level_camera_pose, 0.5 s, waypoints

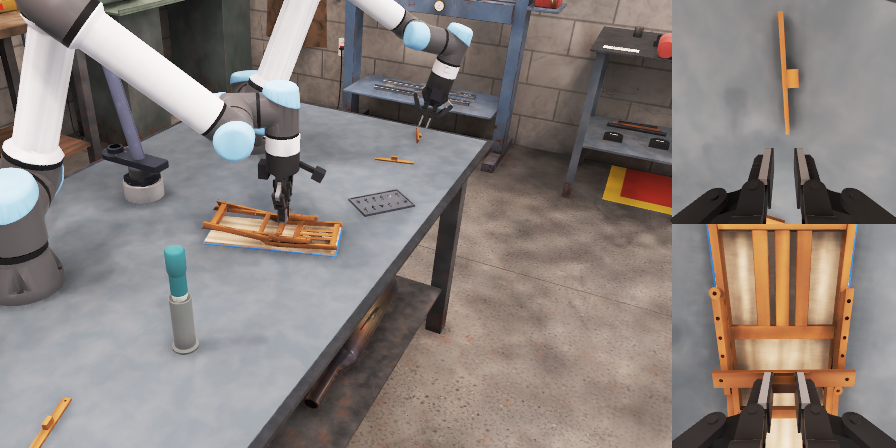R -99 699 1248, 0 100 -1, -13 -1 -99, 17. L 302 689 1838, -26 97 2, 95 26 -15, 16. Camera 772, 2 51 86, 100 -3 0
R475675562500600499487499401017 L575672710474597502595526485016

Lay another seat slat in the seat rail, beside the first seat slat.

R475675562500600499487499401000 L575680713473596503596527491016
